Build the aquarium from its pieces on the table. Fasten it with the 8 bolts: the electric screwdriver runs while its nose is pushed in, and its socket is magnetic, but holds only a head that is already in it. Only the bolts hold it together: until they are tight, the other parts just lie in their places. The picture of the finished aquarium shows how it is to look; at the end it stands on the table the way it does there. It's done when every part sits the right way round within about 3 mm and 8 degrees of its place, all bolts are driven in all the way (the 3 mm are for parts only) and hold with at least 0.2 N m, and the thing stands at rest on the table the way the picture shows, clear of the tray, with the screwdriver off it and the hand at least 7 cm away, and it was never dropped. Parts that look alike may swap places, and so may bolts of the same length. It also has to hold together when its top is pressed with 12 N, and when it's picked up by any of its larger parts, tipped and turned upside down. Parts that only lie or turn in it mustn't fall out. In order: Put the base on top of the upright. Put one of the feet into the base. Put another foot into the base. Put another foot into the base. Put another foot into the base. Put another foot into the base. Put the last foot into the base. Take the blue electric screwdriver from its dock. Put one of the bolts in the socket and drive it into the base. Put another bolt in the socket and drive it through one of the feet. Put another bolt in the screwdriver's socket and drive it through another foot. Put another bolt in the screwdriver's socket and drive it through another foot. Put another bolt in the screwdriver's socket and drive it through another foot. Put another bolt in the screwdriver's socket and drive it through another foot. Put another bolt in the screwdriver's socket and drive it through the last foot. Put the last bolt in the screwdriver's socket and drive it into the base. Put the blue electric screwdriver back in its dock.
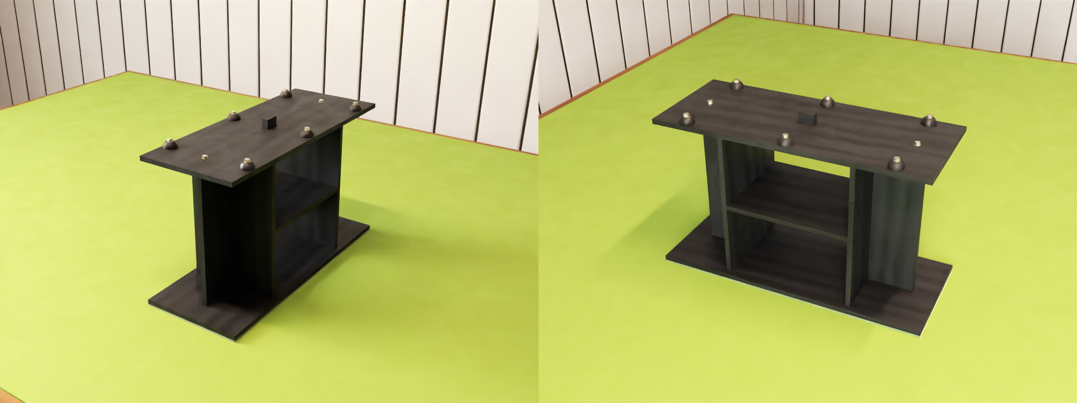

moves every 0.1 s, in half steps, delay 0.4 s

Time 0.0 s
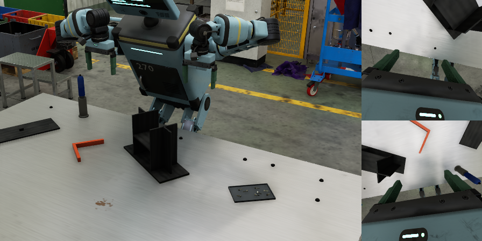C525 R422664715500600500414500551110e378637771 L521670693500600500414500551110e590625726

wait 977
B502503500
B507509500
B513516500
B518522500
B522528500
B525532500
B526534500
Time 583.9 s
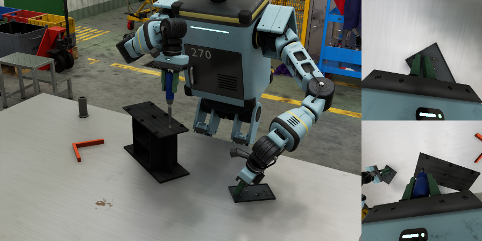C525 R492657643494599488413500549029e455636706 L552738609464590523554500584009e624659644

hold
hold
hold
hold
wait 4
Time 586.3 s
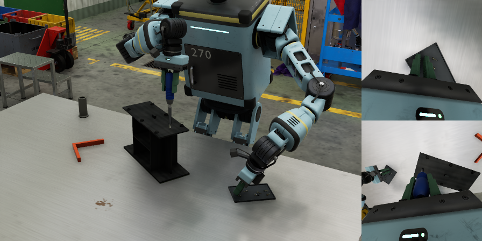C525 R492657643494599488413500549029e455636706 L552738609464590523554500584009e624659644

hold
hold
hold
hold
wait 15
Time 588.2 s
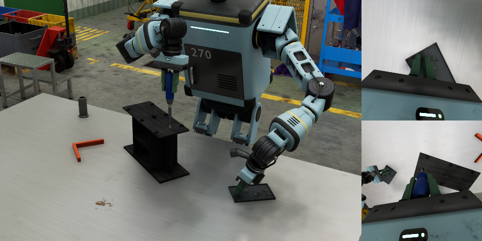C525 R492657643494599488413500549029e455636706 L552738609464590523554500584009e624659644

hold
hold
hold
hold
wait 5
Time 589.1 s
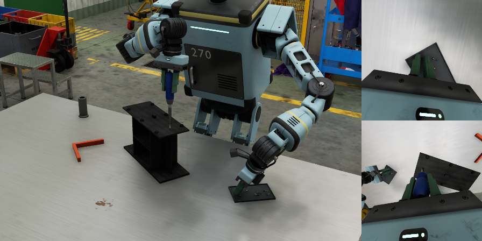C525 R492657643494599488413500549029e455636706 L552738609464590523554500584009e624659644

hold
hold
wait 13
R500500500
R500502500
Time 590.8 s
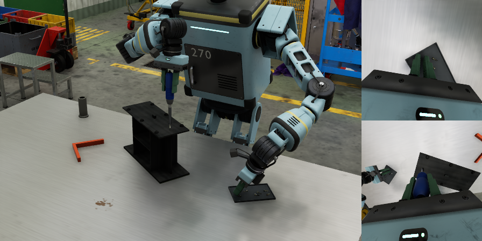C525 R492657643494599488413500549029e455636706 L552738609464590523554500584009e624659644

hold
R500502500
hold
hold
R498500502
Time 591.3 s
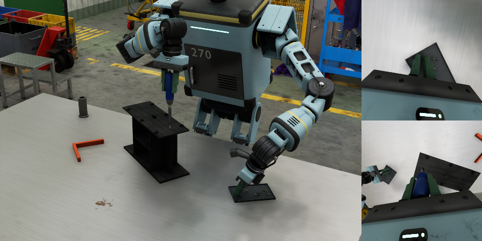C525 R492657643494599488413500549029e455636706 L552738609464590523554500584009e624659644

R498502502
R500502500
R500502500
hold
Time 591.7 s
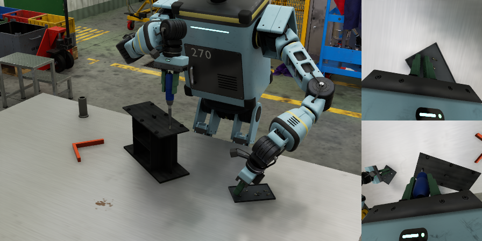C525 R492657643494599488413500549029e455637706 L552738609464590523554500584009e624659644

R500502500
hold
R500502500
hold
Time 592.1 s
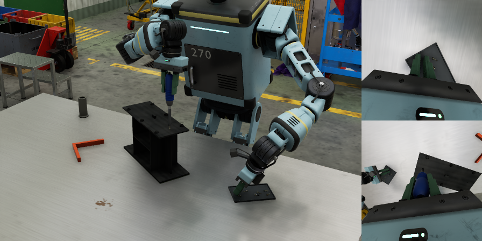C525 R492658643494599488413500549029e454637706 L552738608464590523554500584009e624659644

R500502500
hold
hold
R500500500
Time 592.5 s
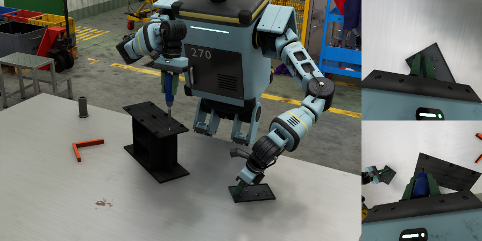C525 R492659643494599488413500549029e454637706 L552738609464590523554500584009e624659644

R500502500
hold
R500502502
hold
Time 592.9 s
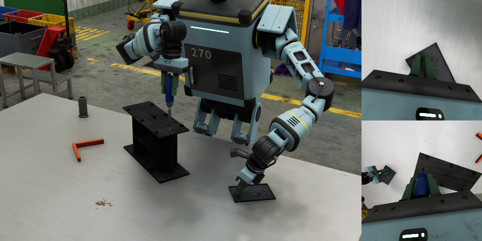C525 R492659643494599488413500549029e454638706 L552738609464590523554500584009e624659644

R500500500
hold
R500498500
hold
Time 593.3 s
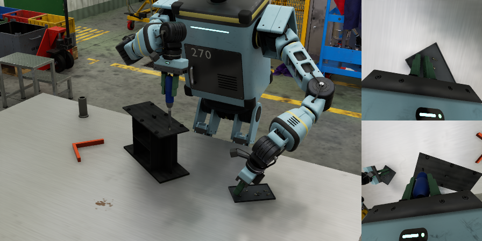C525 R492660643494599488413500549029e454638706 L552738608464590523554500584009e624659644

Re504510499
hold
R500500500
R500498500
R500502500
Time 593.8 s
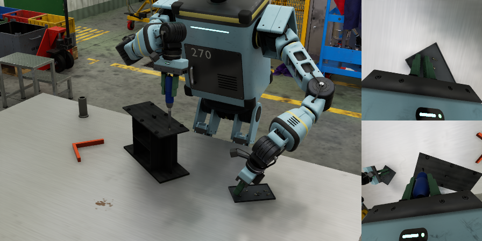C525 R492660643494599488413500549029e455639706 L552738609464590523554500584009e624659644

hold
R500502500
hold
R500502500 L500500500
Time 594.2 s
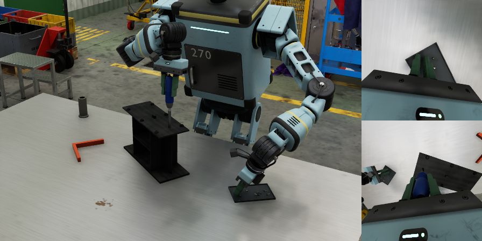C525 R492660643494599488413500549029e455640706 L552738608464590523554500584009e624659644

hold
R500502500
hold
hold
